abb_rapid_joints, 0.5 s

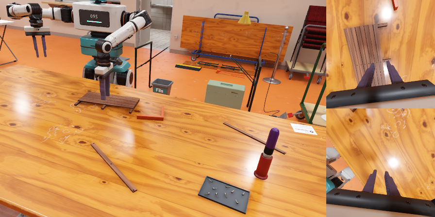R joints 91 61 -81 123 -84 98 22, 375 -250 178, 0 0 -100, 64 -77 0, 30. L joints 100 26 -125 64 -67 67 120, 583 236 60, 0 0 -100, 100 0 0, 44. Torso joints 323. Base. Camera 1671 690 570, -89 -12 -44, -16 98 7
T_ROB_R: MoveAbsJ [91.2,61.1,-81.3,122.6,-84.2,97.8,22.1], vmax, fine, tool0;
T_ROB_R: g_MoveTo 29.9;
T_ROB_L: MoveAbsJ [100.4,26.1,-125.5,64.4,-66.5,67.3,120.3], vmax, fine, tool0;
T_ROB_L: g_MoveTo 43.9;
Set_torso [322.9];
Set_base [0.0,0.0,0.0];

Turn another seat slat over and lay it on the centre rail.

T_ROB_L: MoveAbsJ [102.9,28.6,-125.0,69.4,-67.7,68.2,115.2], vmax, fine, tool0;
